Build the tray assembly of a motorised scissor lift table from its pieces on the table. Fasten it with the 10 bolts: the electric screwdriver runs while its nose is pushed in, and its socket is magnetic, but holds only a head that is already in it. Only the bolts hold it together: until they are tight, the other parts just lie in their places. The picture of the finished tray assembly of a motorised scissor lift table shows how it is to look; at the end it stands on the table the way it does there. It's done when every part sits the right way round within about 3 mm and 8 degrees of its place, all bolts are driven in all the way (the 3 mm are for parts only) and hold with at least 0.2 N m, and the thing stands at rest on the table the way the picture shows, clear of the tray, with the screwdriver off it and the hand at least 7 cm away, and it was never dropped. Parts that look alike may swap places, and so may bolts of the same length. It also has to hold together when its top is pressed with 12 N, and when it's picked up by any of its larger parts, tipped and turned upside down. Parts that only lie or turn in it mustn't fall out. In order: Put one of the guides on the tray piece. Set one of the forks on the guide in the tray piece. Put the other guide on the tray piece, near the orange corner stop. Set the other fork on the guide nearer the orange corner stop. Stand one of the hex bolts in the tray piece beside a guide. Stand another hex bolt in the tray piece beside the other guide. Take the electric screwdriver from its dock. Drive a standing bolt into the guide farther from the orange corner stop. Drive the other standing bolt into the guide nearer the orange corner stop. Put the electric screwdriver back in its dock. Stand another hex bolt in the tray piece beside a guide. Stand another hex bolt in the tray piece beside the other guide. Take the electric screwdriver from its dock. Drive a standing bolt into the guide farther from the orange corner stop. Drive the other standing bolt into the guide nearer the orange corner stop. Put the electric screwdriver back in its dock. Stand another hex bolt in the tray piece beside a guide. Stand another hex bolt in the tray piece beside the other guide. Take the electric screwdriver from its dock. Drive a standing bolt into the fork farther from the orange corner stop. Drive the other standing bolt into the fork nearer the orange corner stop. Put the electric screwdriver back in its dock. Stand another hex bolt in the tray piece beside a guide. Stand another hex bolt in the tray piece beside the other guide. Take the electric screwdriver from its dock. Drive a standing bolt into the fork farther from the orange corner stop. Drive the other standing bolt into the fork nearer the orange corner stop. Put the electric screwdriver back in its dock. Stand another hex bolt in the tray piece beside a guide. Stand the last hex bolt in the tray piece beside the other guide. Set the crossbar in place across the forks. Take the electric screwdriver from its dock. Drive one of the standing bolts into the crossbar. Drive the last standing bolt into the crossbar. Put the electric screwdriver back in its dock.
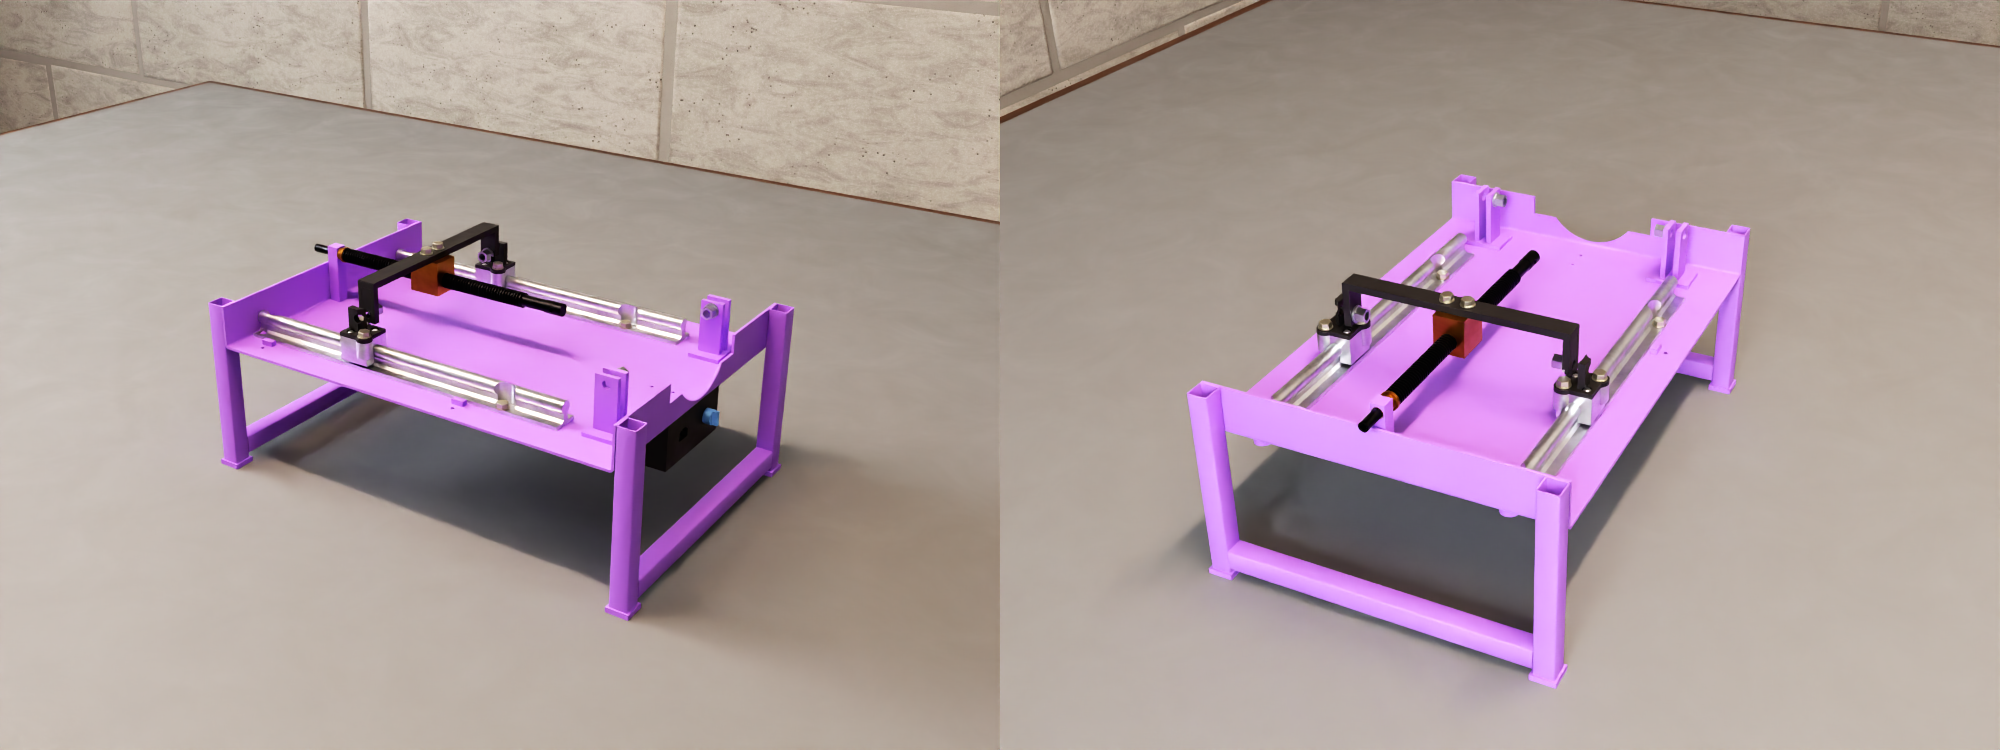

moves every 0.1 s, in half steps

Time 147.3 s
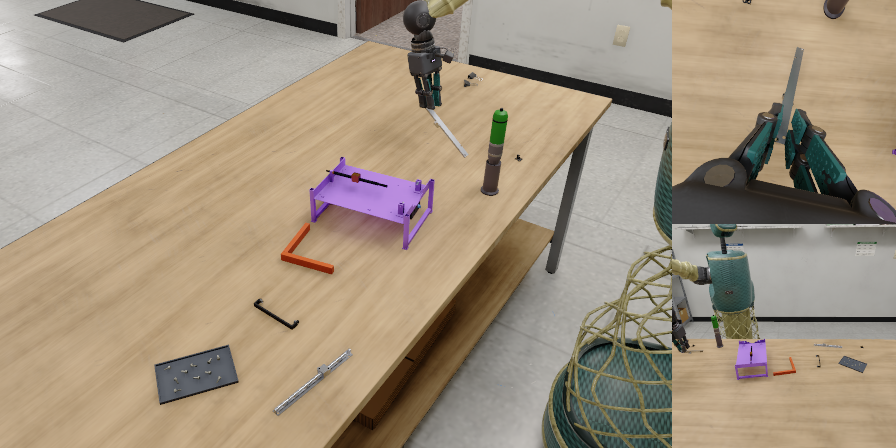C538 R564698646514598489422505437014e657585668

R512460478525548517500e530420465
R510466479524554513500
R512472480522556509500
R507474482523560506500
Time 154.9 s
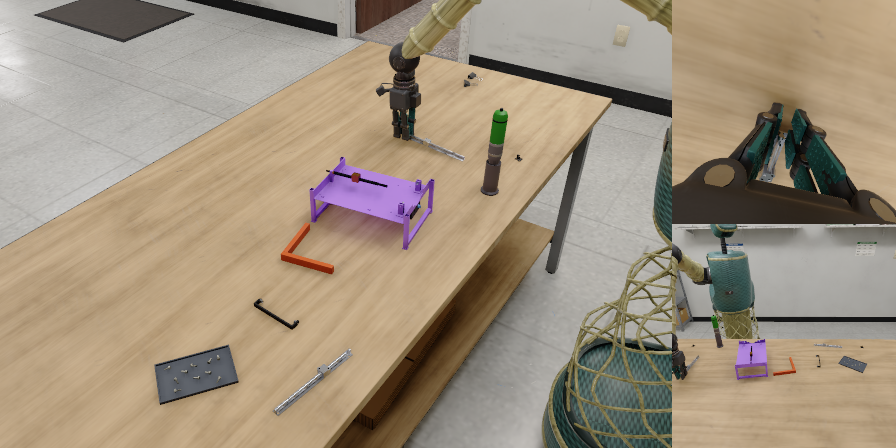C538 R547732660502600499560500580015e619586624

R497516500
R499508499503500503500
R501502499503500503500
hold
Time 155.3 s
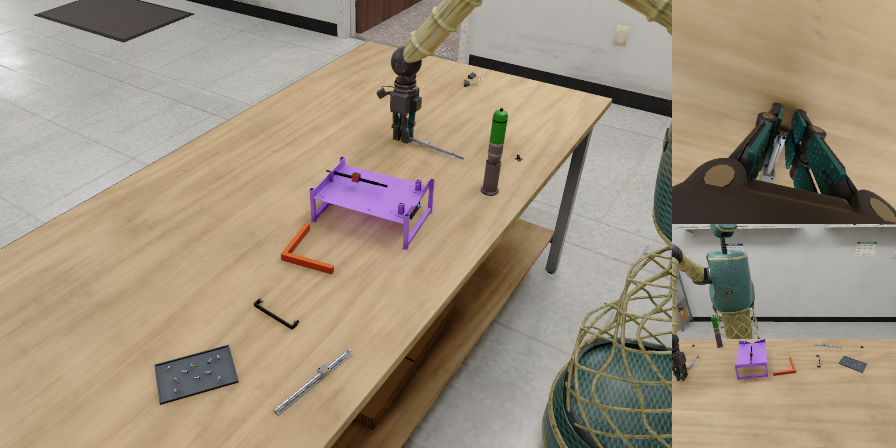C538 R547733660500600501560500580014e618587623

hold
hold
R499502499500500500505
R499504499
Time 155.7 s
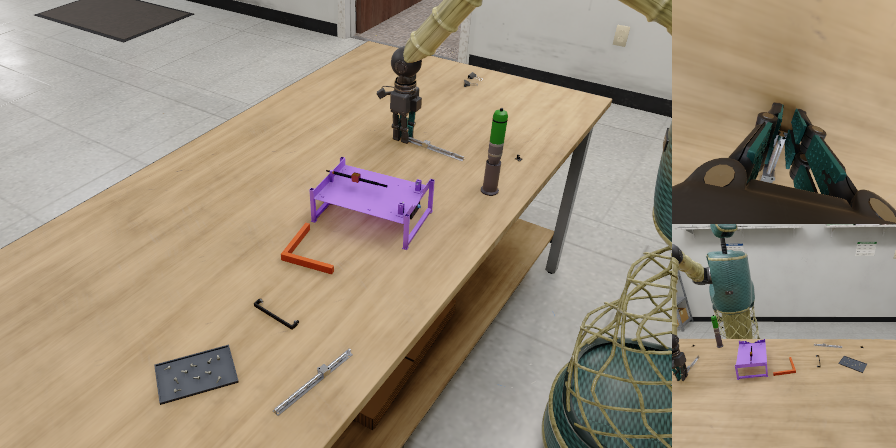C538 R547734660500600500560500580015e618587623

R500508500
R501512501
R503512500
R500500500
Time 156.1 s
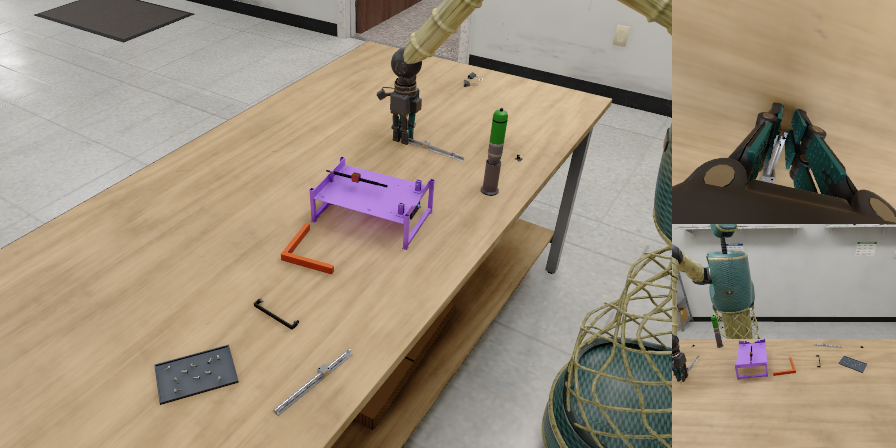C538 R547735660500600500560500580015e618588624

hold
hold
hold
hold
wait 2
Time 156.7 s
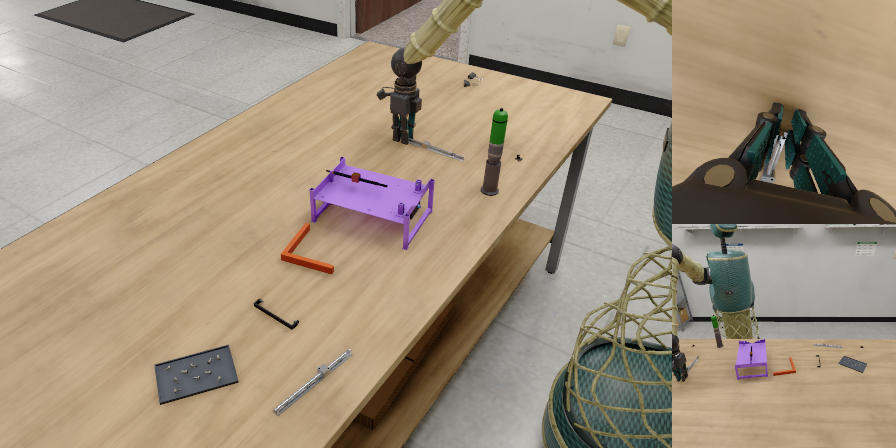C538 R547735660500600501560500580015e618587624

R501500499500500500516
hold
hold
R500500500
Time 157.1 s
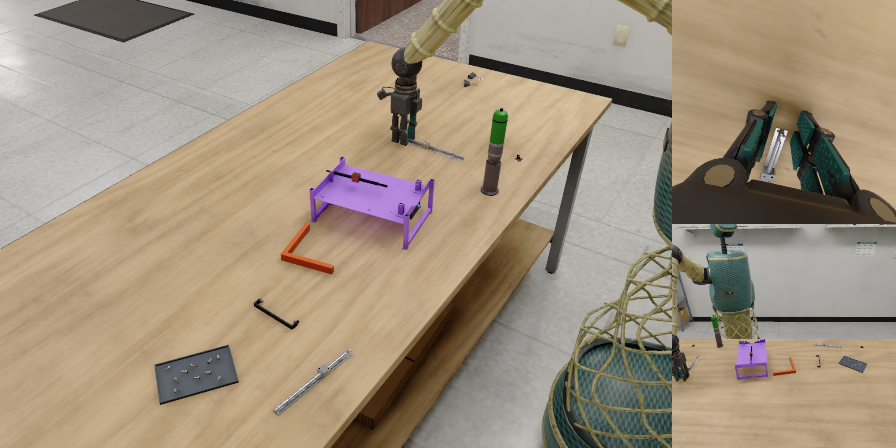C538 R547734660500600500560500580031e618587624

hold
hold
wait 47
R500496500
R500490500
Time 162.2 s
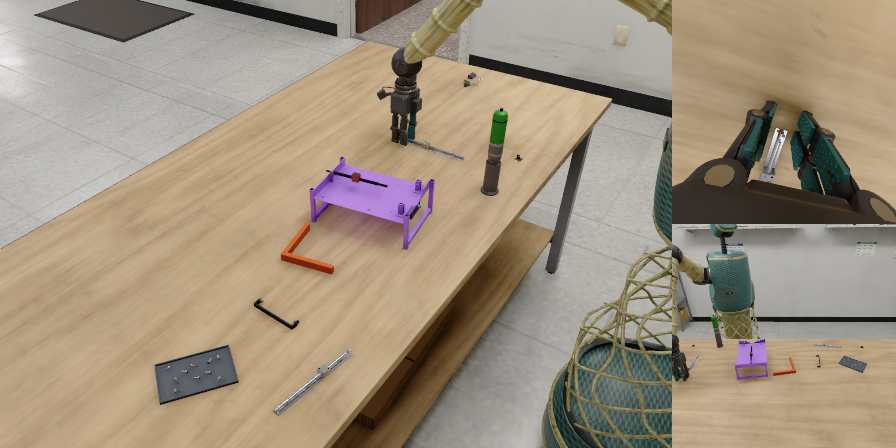C538 R547734660500600500560500580031e618587624

R501482499
R501474499
R500466500500498500500
R500462500500494500500
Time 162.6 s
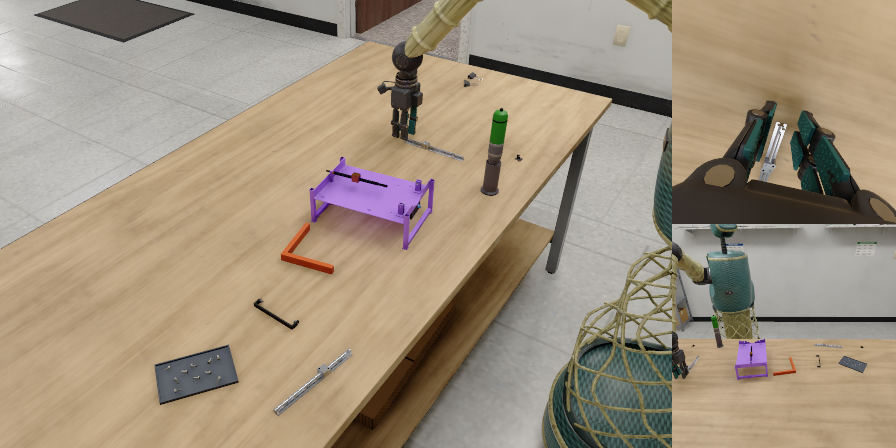C538 R547729660499600501560500580031e620583623

R501458499500488500500
R504460496500480500504
R509466495500470500500
R513476493500462500500
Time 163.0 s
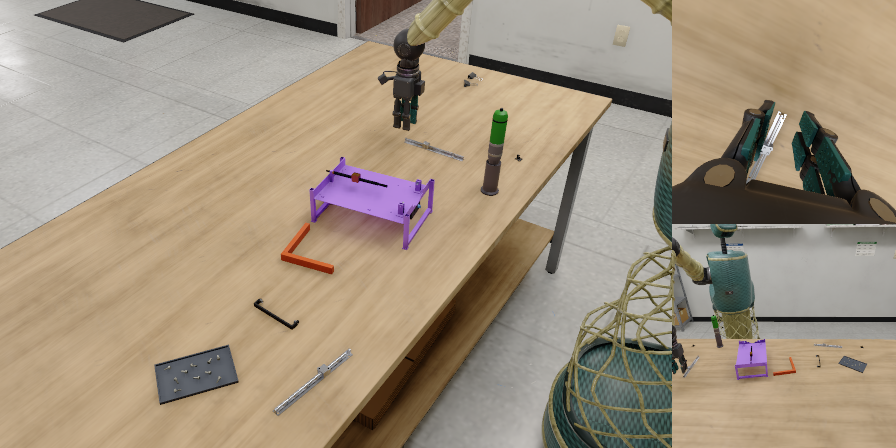C538 R548721660499600501546500589035e624577624

R514482492500454500500
R517490489500446497500
R519496488501440499500
R517498486500436500500
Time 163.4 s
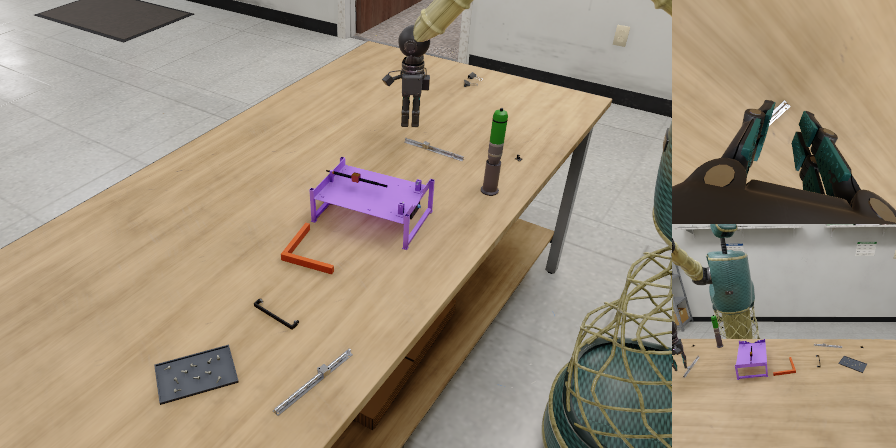C538 R552718657500600501507499600035e630573629

R519500485499436499500
R519502485500434500504
R519502485500434500500
R517500486500436500500
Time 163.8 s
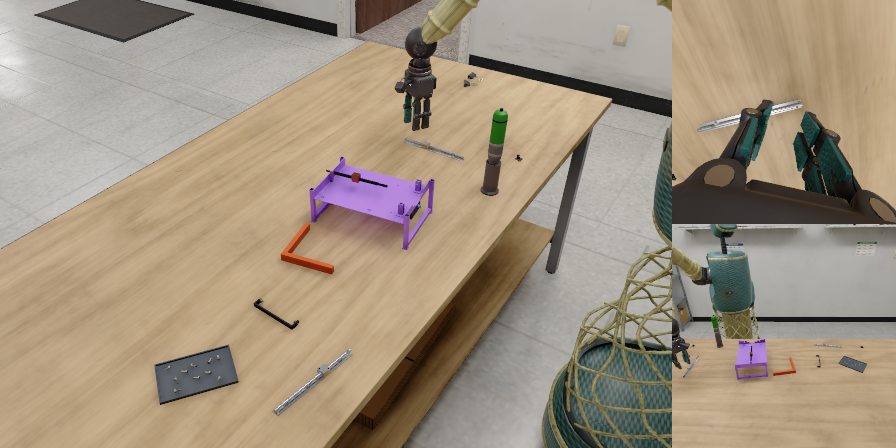C538 R555719655500600501464499593039e635572636

R519498488500436500500
R519498488500434500500
R520498486499434499500
R519498485499436499500
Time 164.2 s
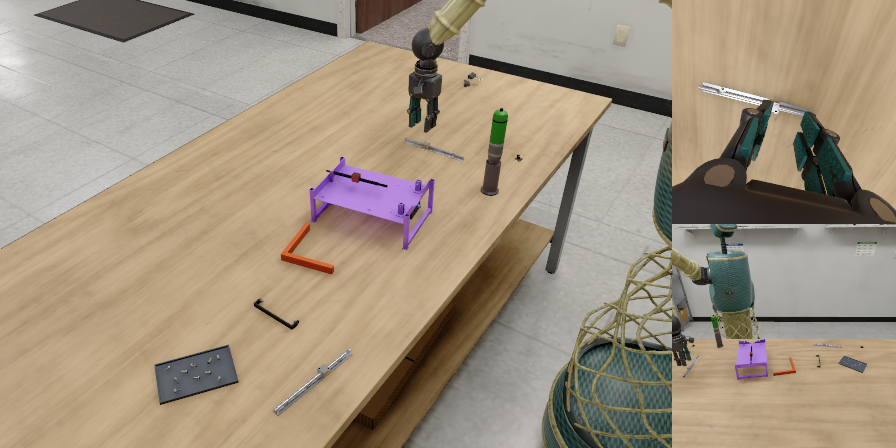C538 R560718652500600501422499563039e641572643

R519500482500436500500
R520500483500436500504
R520498483500436500500
R520496486500434500500
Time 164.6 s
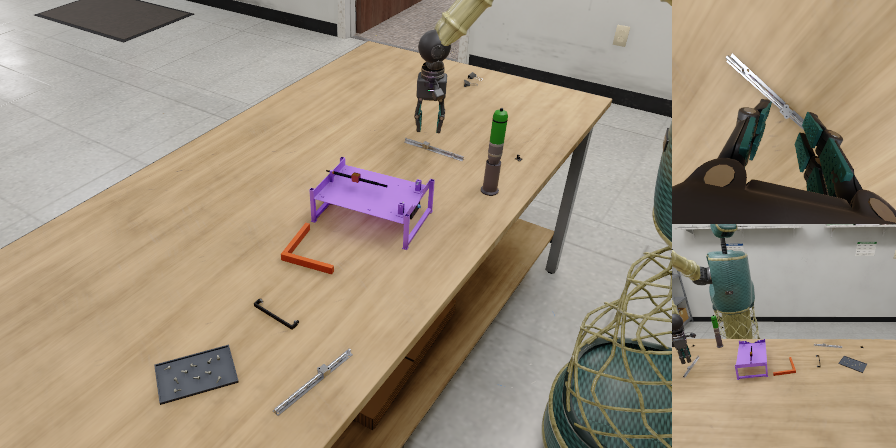C538 R564718648500600501401500512042e647573650

R519498485500434500500
R517498486500436500500
R517500486499436499500
R517500486499438499500e526518536
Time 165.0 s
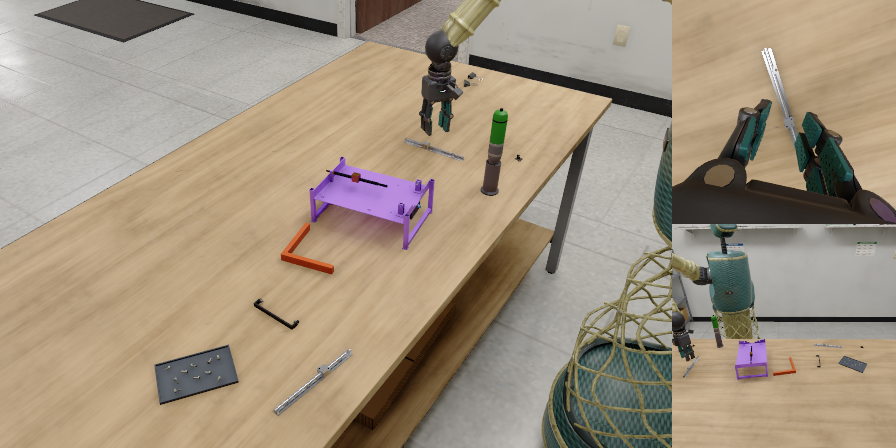C538 R568718644500600500408500462043e652575656

R517504489500444500500
R514506489500450500500
R512506489500458500500
R511508492500468500500
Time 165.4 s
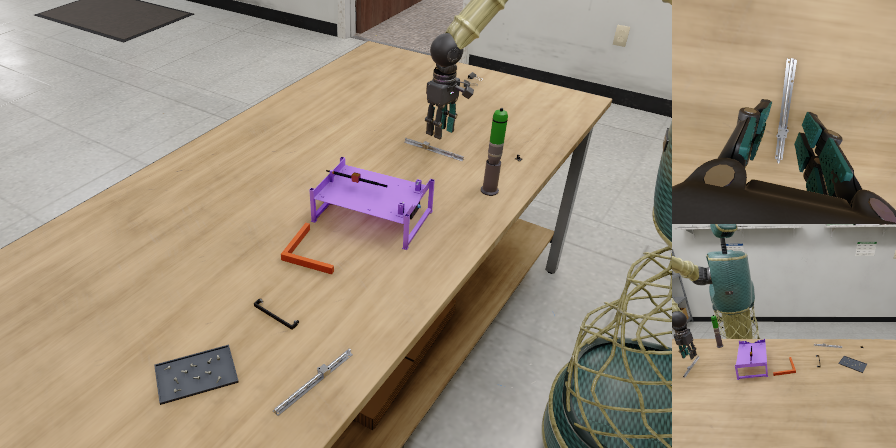C538 R572719642500600500429500429043e656578661

R509510495500476500500
R504510496500484500500
R503508497500492500500
R501506499500496500500
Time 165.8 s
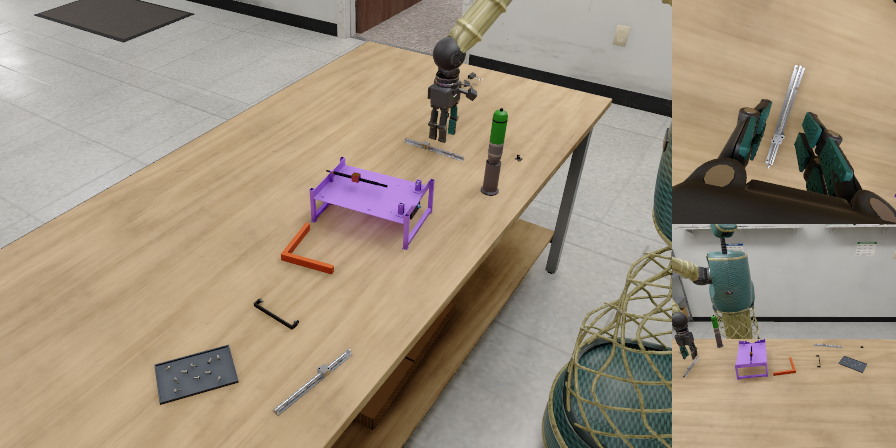C538 R573721641500600500439500421043e656579663

hold
hold
hold
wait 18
R499502499
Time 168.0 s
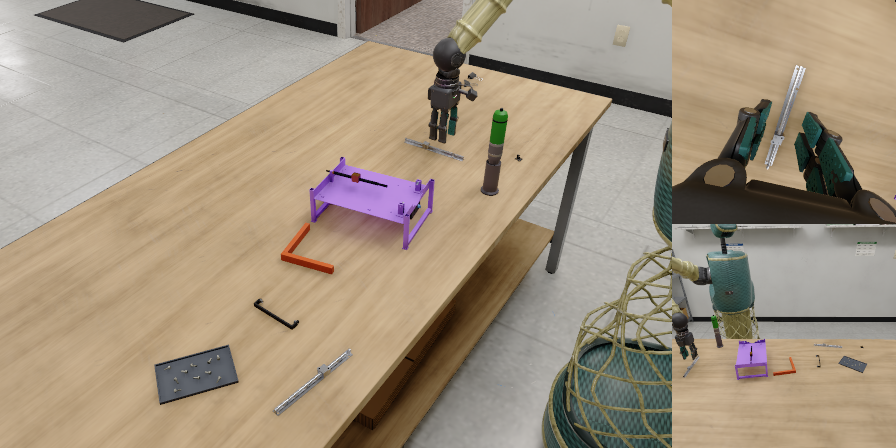C538 R573722641500600500440500420043e656580663

R497508500499500499497
R497516500
R496522501500500500494
R496526501
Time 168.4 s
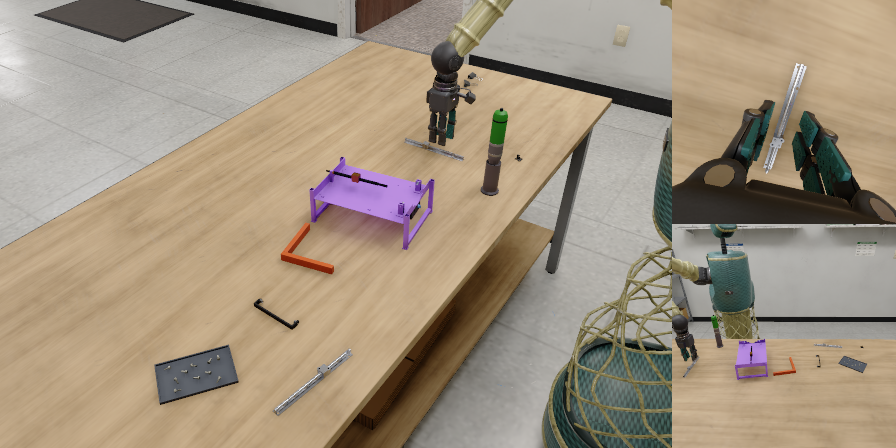C538 R572725642501600500440500420037e654582663

R494526500500502500496
R493526501
R493526501
R494522500e491520505
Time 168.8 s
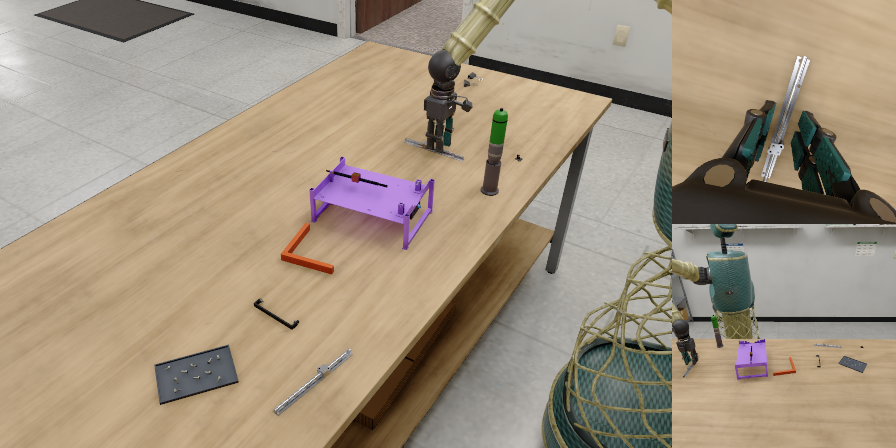C538 R571731642501600500439500421033e651586663

R497514500
R499508501
hold
hold
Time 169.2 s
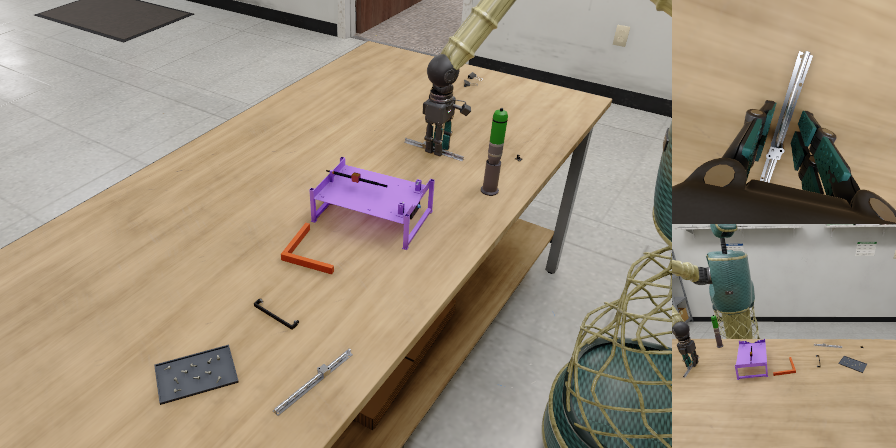C538 R570733642501600500439500421033e650588664

hold
hold
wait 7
R501500499500500500467
hold
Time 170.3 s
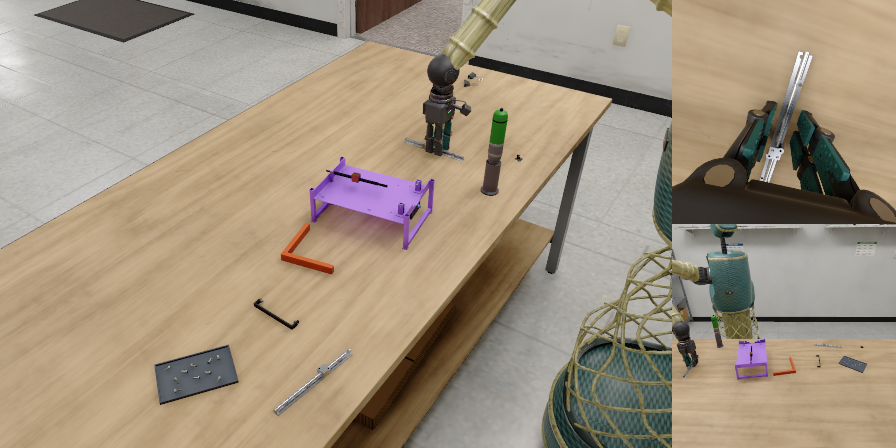C538 R570733642501600500439500421018e650588664

hold
R499498499
hold
hold
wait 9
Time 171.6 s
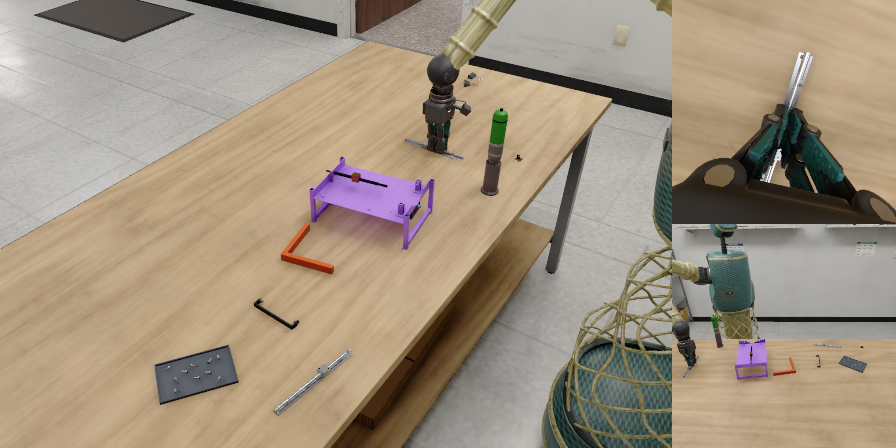C538 R570733642501600500439500421005e650588664

R500496500
R500492497
R497484494
R493474490
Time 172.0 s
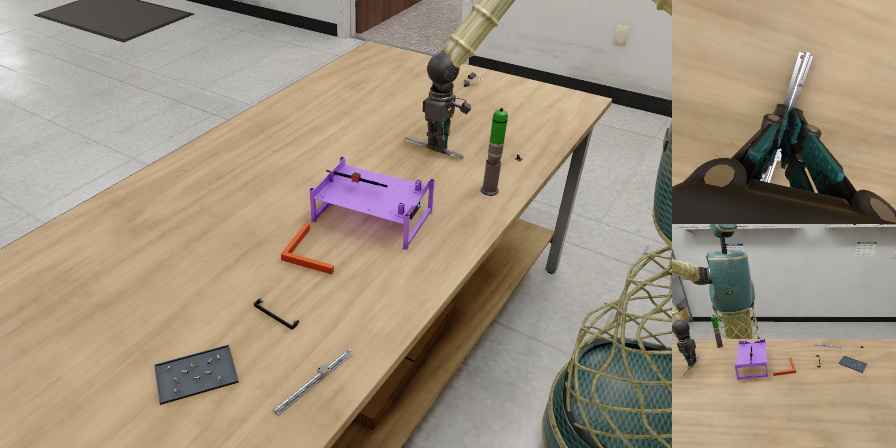C538 R570731641500600500439500421005e650587663

R489464483500498500500
R485456476
R477446467500496500500
R470440457
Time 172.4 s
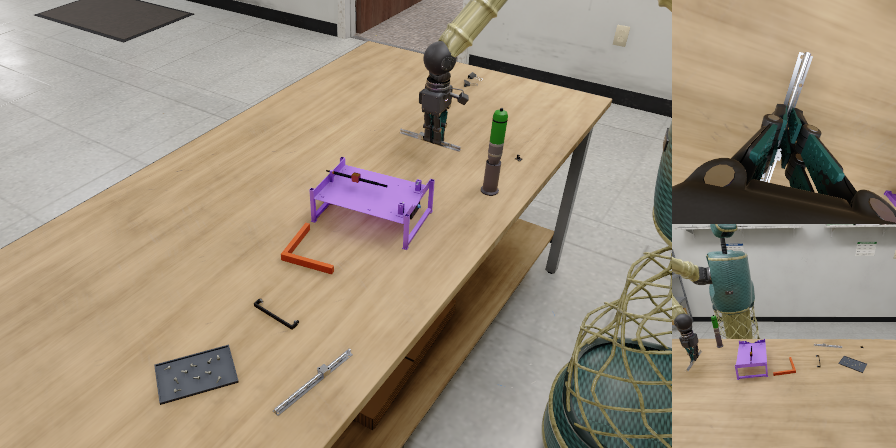C538 R565720635500600500441500419005e651582660

R463436447500496500500
R457438441500494500500
R455438435499494499500
R455438430499496499500
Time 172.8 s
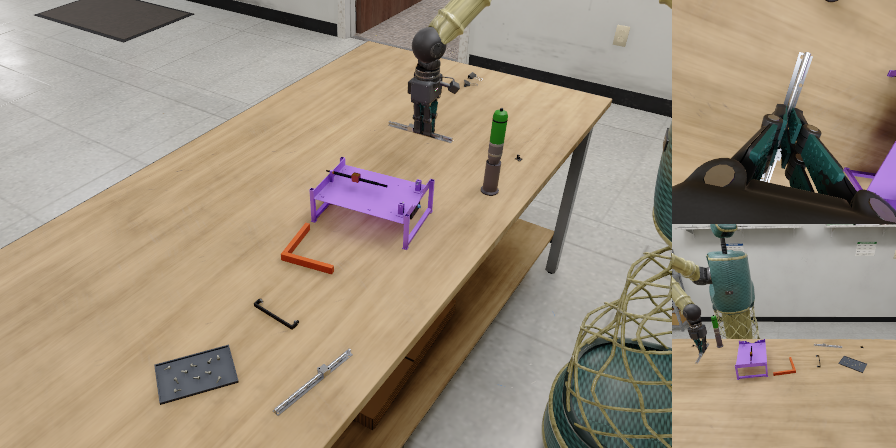C538 R556706622501600499444500417005e647576653

R456446431500496500500e475484463
R455452433501494501500
R453462428500494500500
R449466427499494501500
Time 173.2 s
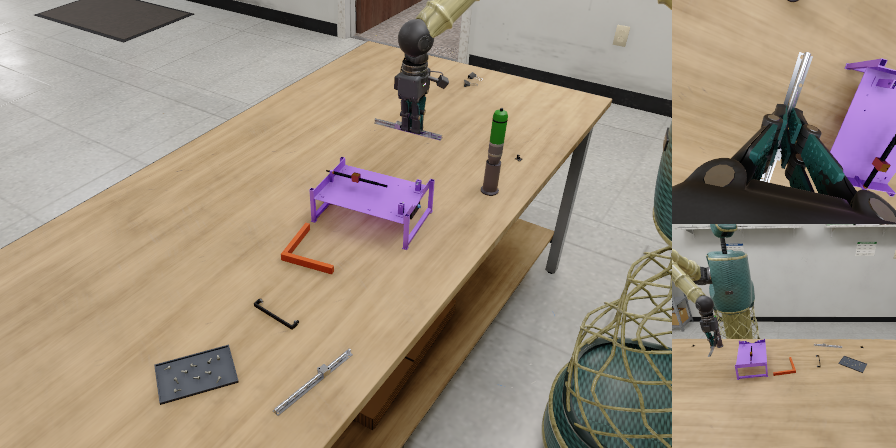C538 R545697607501600500448500415005e640573643

R448474425499494501500
R448482425500496500500
R450494428500496500500
R455504433499494501500e457522458
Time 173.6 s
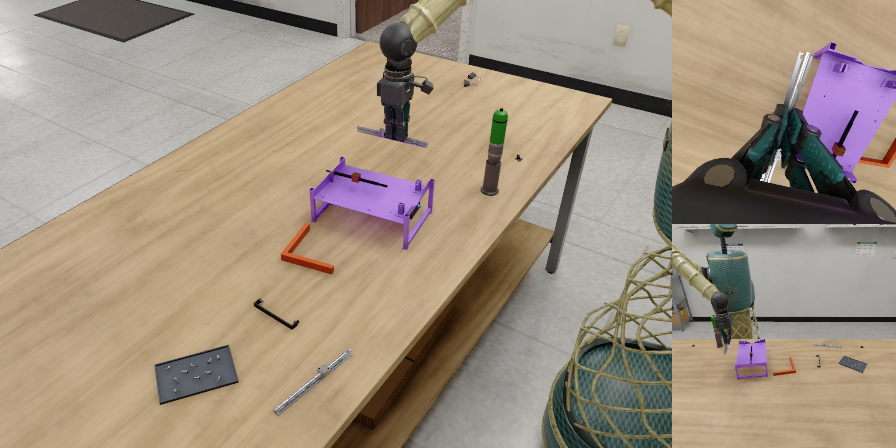C538 R534694591501600499451500413005e630575632

R463518444
R468526453500498503500
R474532461501498501500
R478530468500498500500
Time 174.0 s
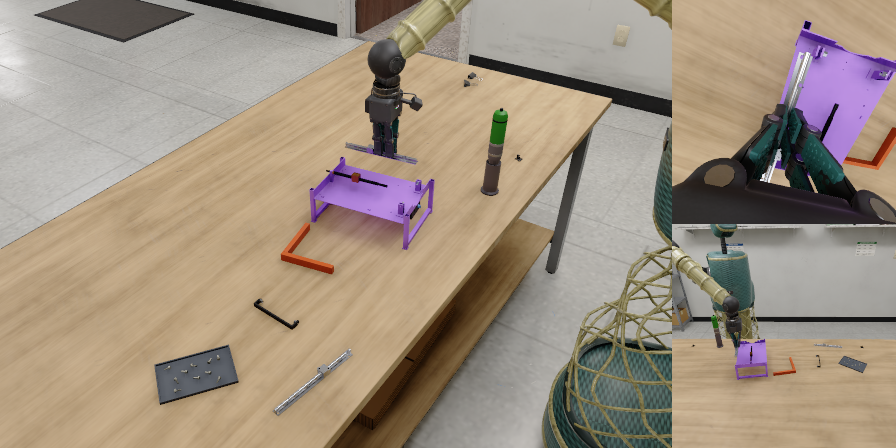C538 R527700581501600500453500412005e622581624

R486528480
R493522490
R499514496
R500510497
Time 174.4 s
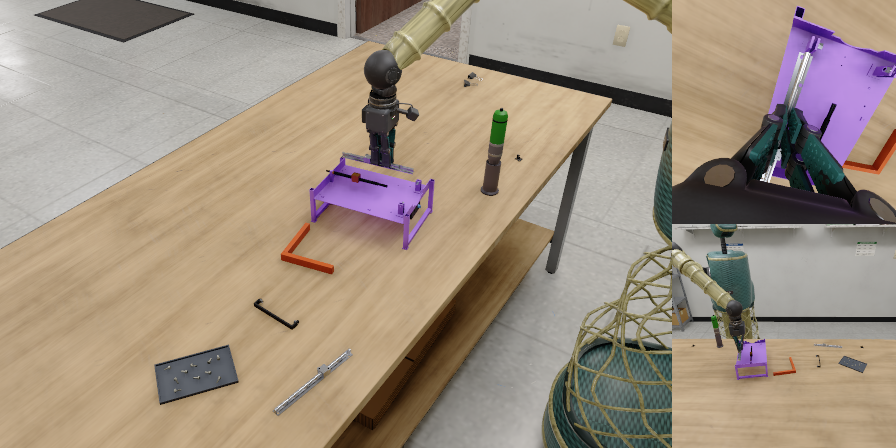C538 R525704579501600499453500412005e619584622

R501506499
hold
hold
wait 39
R499502499
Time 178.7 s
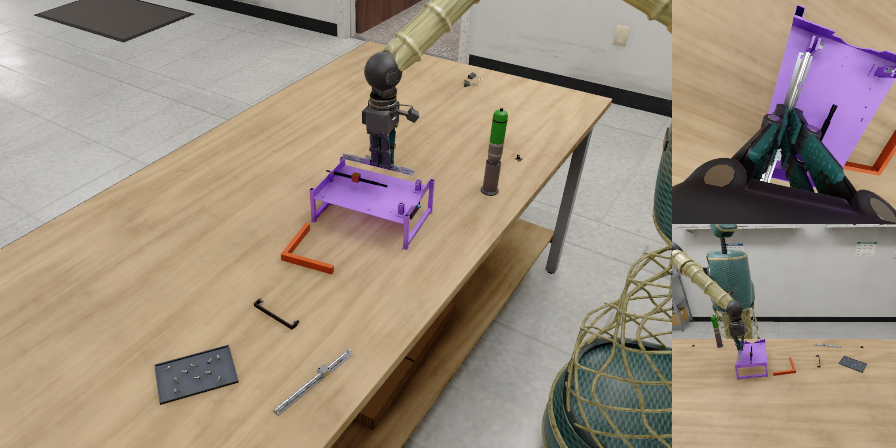C538 R525705578501600499453500412005e619585622

R499506499500498503500
R497514500
R499516501500500503500e497514508
R497518500
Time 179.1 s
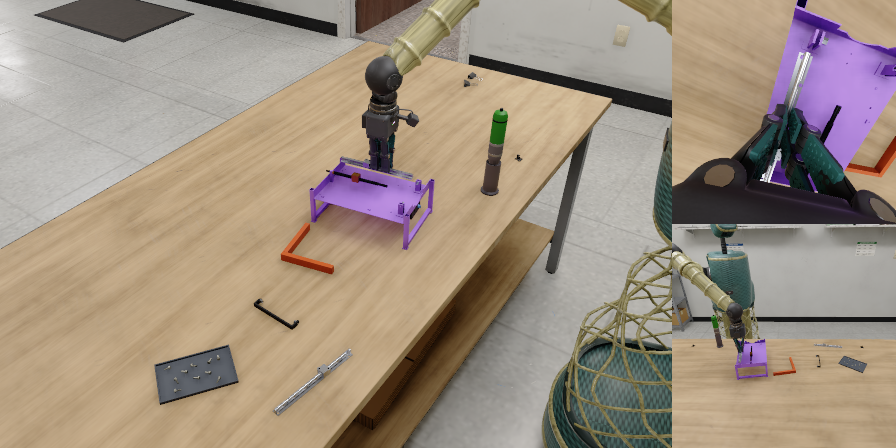C538 R525708578499600499454499411005e618586622

R499520499497500503500
R501520499499500504500
R501520501499500504500
R500514500
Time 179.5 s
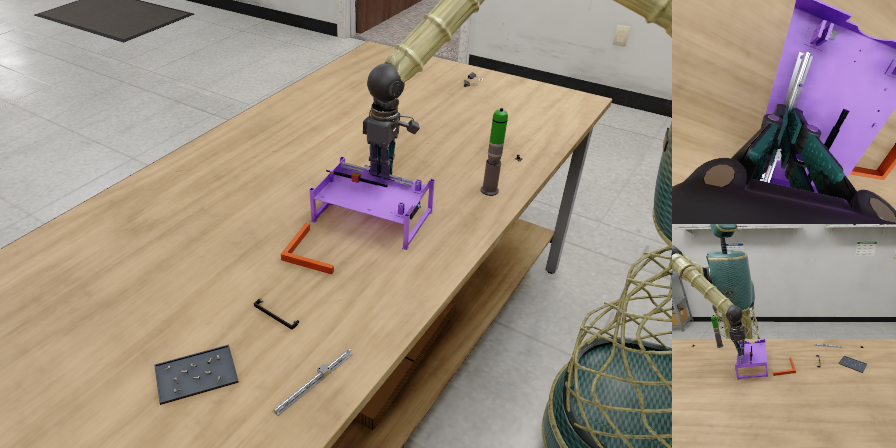C538 R525712578497600498454496411005e617589623

R500510500
hold
hold
hold
hold
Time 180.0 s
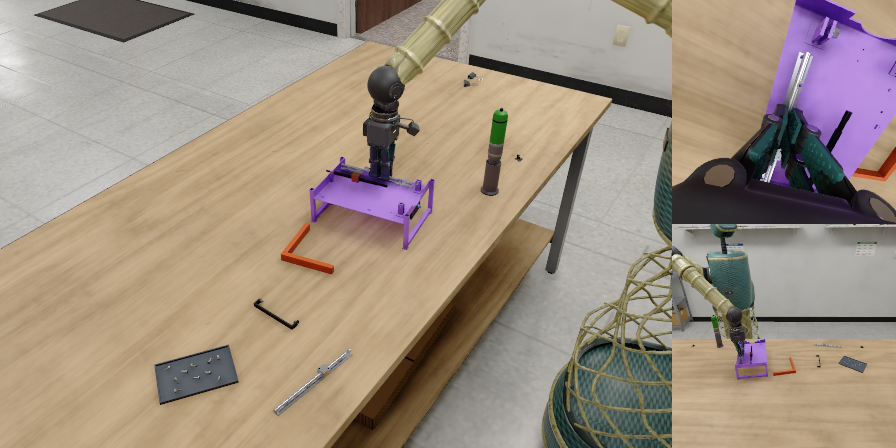C538 R525713578497600498454496411005e617589623

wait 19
R500500500
R499500501
R499504501
R500506500
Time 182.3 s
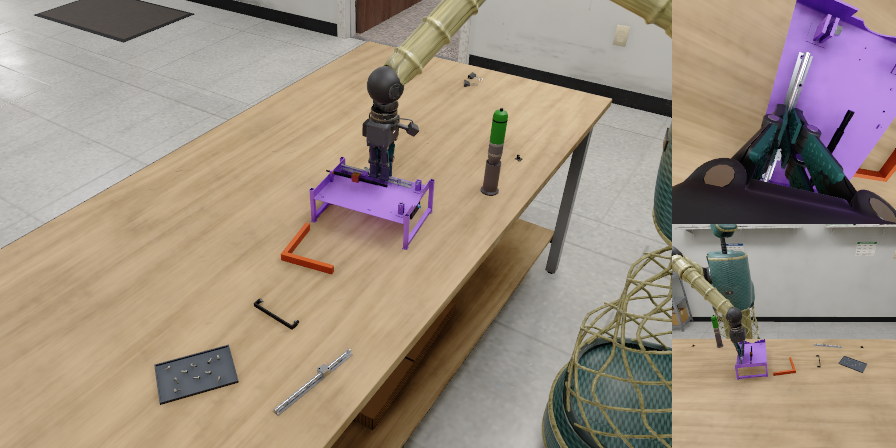C538 R524714579497600498454496411005e617590624

R501506499
R501506499
R500500500
hold
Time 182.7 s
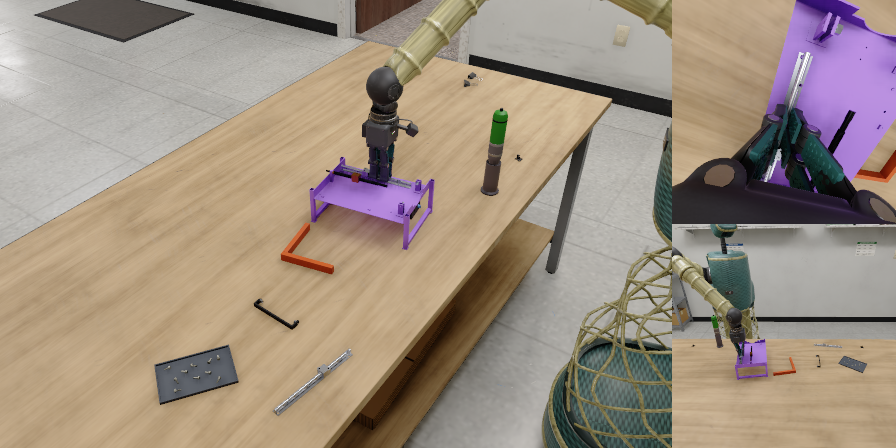C538 R524714579497600497454496412005e617590624

R501498499
hold
hold
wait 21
R501502499
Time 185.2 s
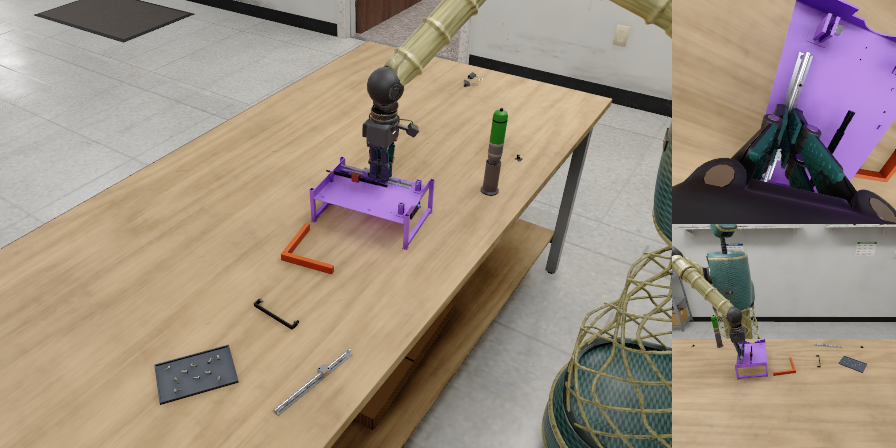C538 R524714579497600498454496411005e617590623

R501504499
hold
R503506500
hold
hold
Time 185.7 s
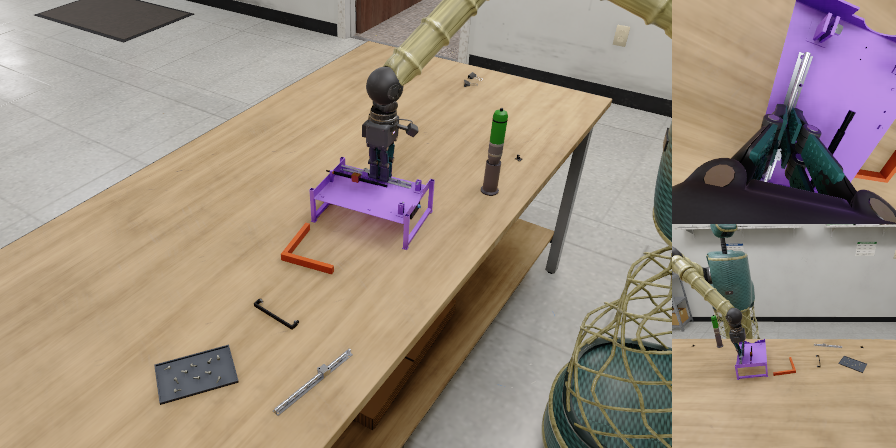C538 R524714579497600497453496412005e617590624

hold
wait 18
R501504499501500501520
hold
hold
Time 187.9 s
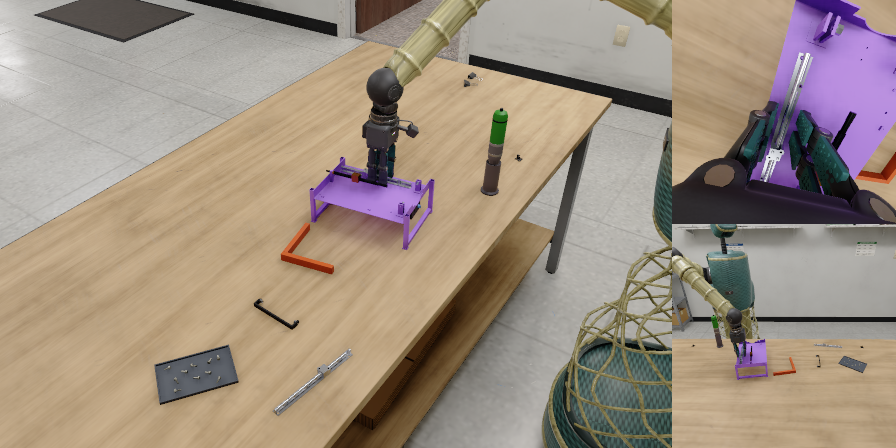C538 R525715579497600497453496412027e617591624

hold
hold
R500500500
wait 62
R500498500
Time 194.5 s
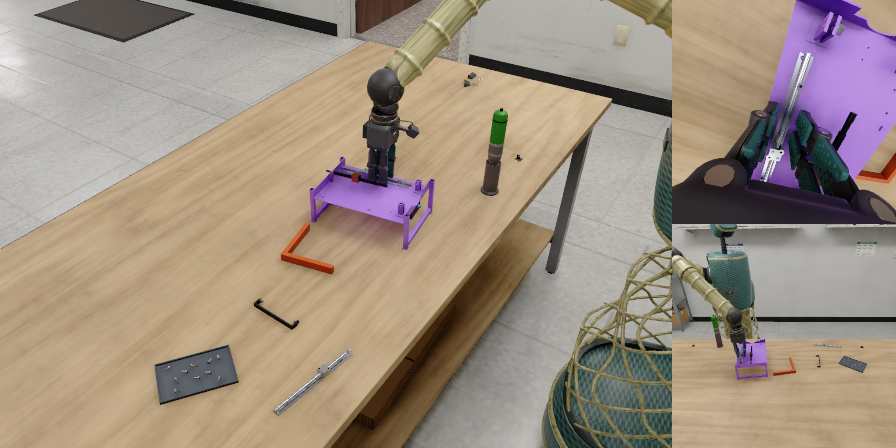C538 R525715579497600498453496412026e617590623

R500494500
R501488501
R501480501
R501470501
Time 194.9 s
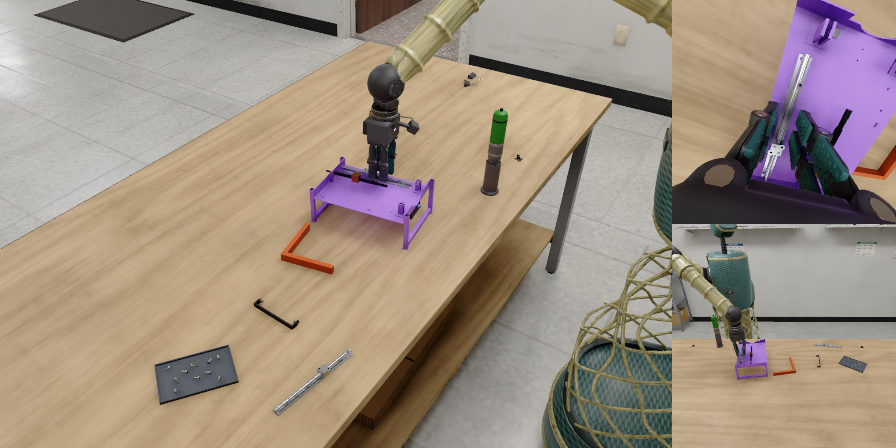C538 R525712579497600498453496412026e617589624

R501462501
R500456500
R499450499
R500444500
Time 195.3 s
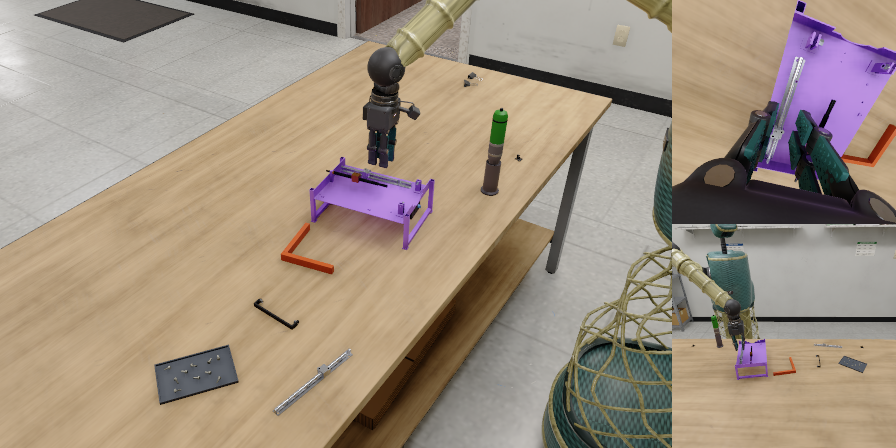C538 R525701579496600498453496412026e620583624

R501440499
R500440500
R499444501
R497442500
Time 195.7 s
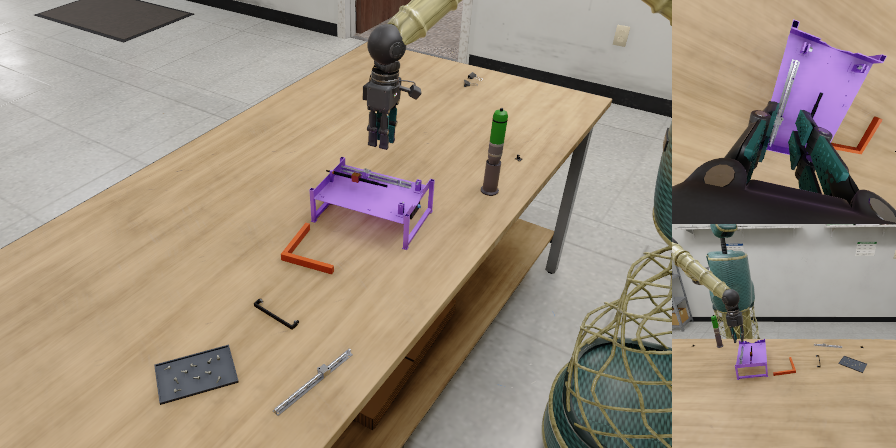C538 R525690579496600498454496412026e624577624

R501440499500500500500
R504438499e520476506
R508440500500504500500
R514442506500508500505
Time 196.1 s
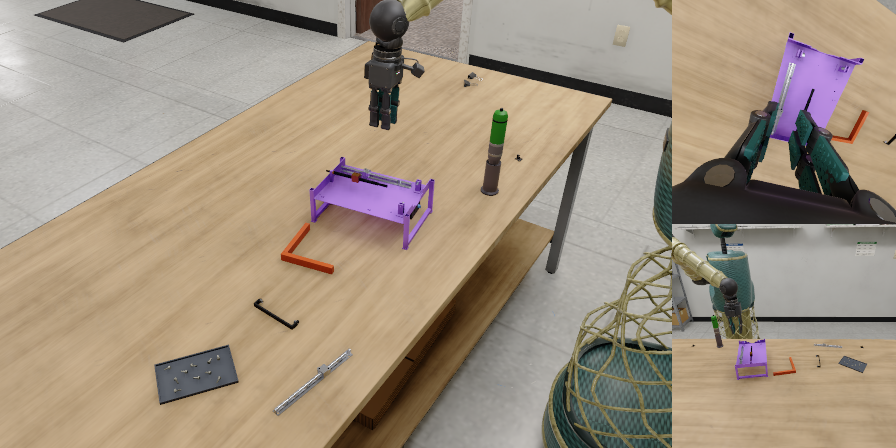C538 R526675579496600498452496413027e629571625

R522442512500512500500
R535444516499518499500
R545448521499524499500
R552454525500528497503
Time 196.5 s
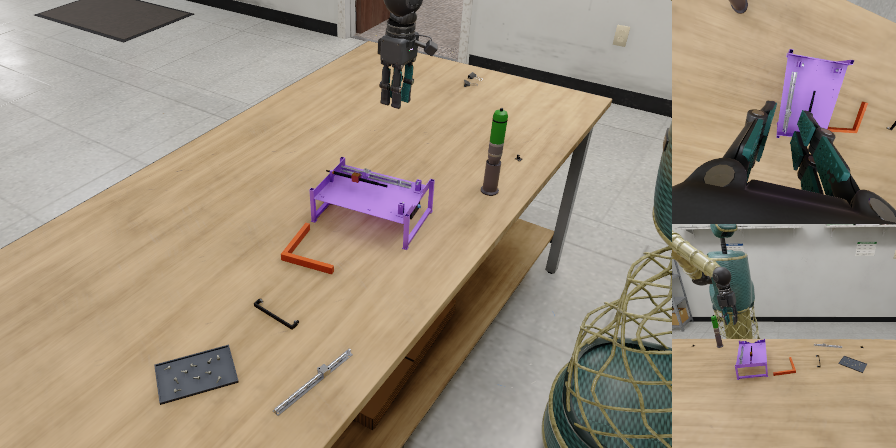C538 R534663583496600498439495421034e638561627

R563462528500534497500
R574470534500540497505
R579478535499540499500
R580488540497540497503
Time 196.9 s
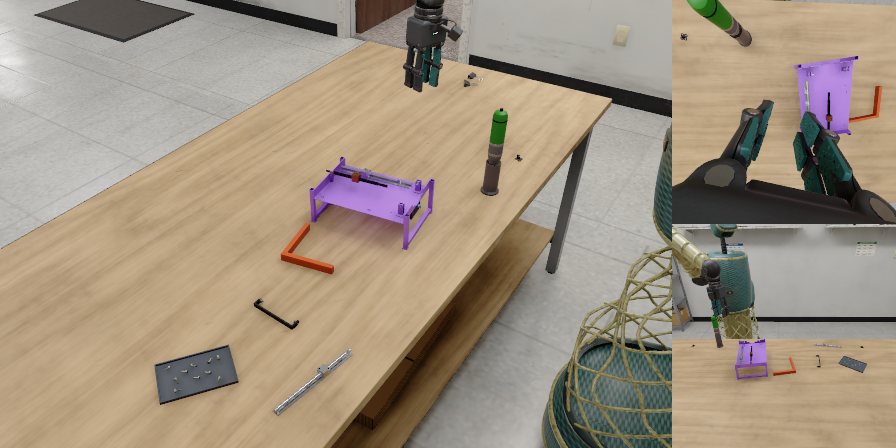C538 R551657591496600498418495442042e653550630

R583500543499542496500e566464520
R585510543500542497505
R585518540500542497500
R583526540500542497504
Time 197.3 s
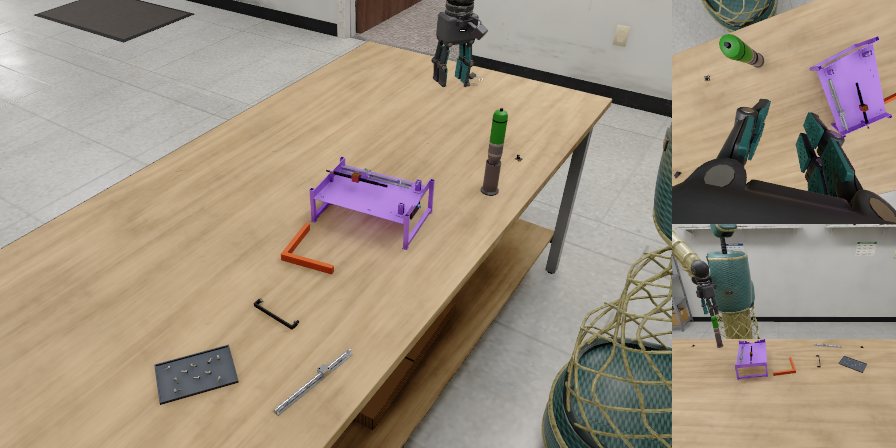C538 R570660600497600498404496472050e668541633

R581538544500542497500
R580544545500540497503
R580540545500540497500
R577538543500540497505
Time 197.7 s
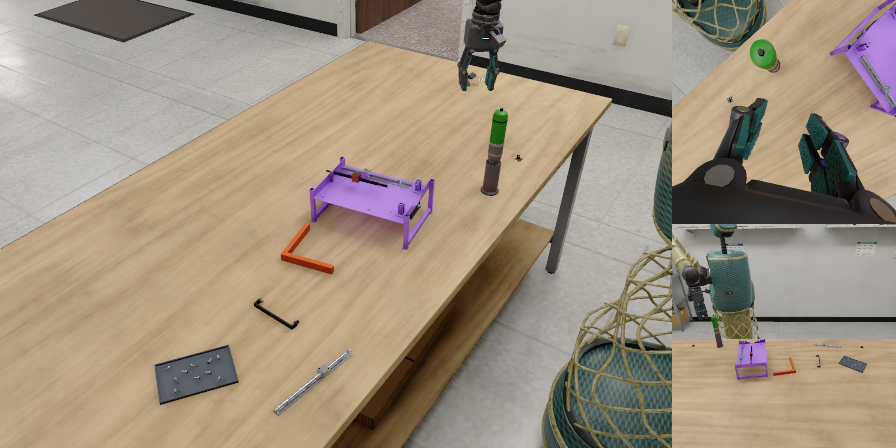C538 R585668609497600499400497499053e679536633

R574544542500542497500
R568550542500542497503
R567554541500542497500
R566558537501540499504
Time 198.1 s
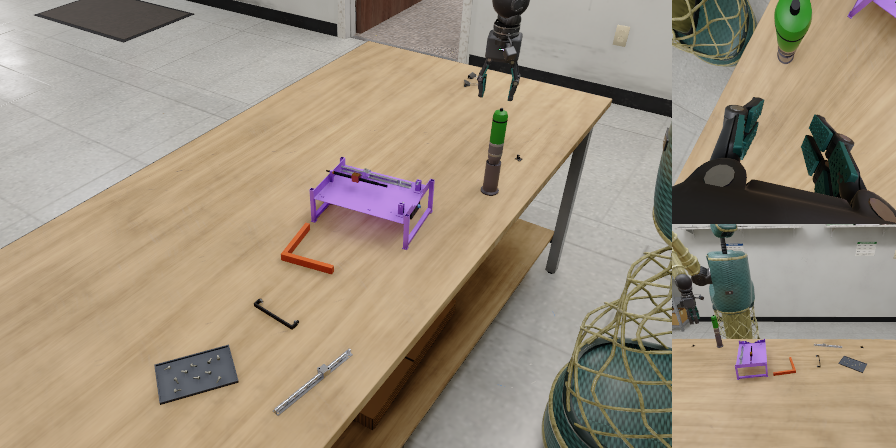C538 R603681619498600499407499536065e683533631

R566562531501540499500
R565568527501540499504
R563574528501542499500
R562576527500542497504
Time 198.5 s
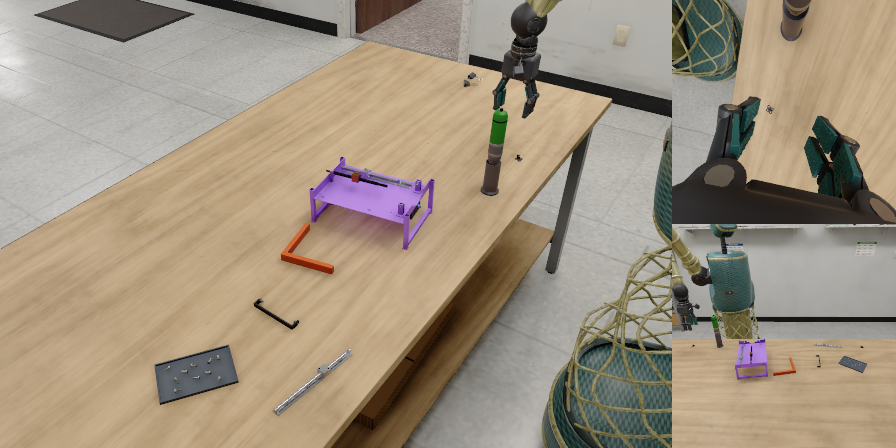C538 R618697626498600500423499563073e678533626

R560578522500540497500
R558576520501538499503
R552570517501536499500
R544560514501530499500
